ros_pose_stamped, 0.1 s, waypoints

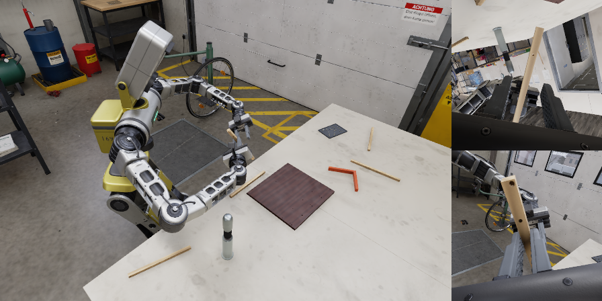R 448 -22 270, 0 100 0, 86 1 50, 11. L 482 82 206, 11 -97 -22, 87 -1 50, 40. Base. Camera 414 -993 1011, -1 77 -63, 100 1 0
right_pose: {position: {x: 0.4484, y: -0.0220, z: 0.2703}, orientation: {x: -0.351, y: -0.615, z: -0.611, w: 0.353}}
right_gripper: {position: 0.0113}
left_pose: {position: {x: 0.4822, y: 0.0824, z: 0.2057}, orientation: {x: 0.655, y: 0.425, z: -0.277, w: 0.561}}
left_gripper: {position: 0.0396}
base: {forward: 0.0000, left: 0.0000, turn_left: 0.000}

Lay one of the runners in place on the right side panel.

right_pose: {position: {x: 0.4475, y: -0.0218, z: 0.2710}, orientation: {x: -0.351, y: -0.615, z: -0.612, w: 0.353}}
right_gripper: {position: 0.0000}
left_pose: {position: {x: 0.4822, y: 0.0804, z: 0.2057}, orientation: {x: 0.655, y: 0.426, z: -0.277, w: 0.560}}
base: {forward: 0.0000, left: 0.0000, turn_left: -0.001}
